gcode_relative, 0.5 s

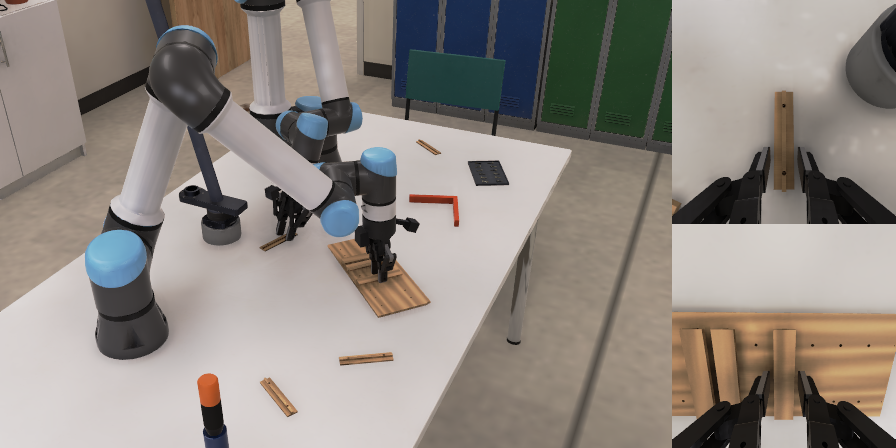R 452 -12 38, 1 1 -100, 75 -66 0, 31. L 158 63 27, -12 -35 -93, -95 32 0, 30. Camera 1014 -1300 1013, -40 76 -52, 89 45 -2

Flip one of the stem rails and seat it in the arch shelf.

T1 G91 G1 X0.0 Y-0.1 Z0.0 A0.0 B0.0 C0.0 S17.9
T2 G91 G1 X0.1 Y-0.2 Z-0.6 A0.0 B0.0 C0.0 S18.4
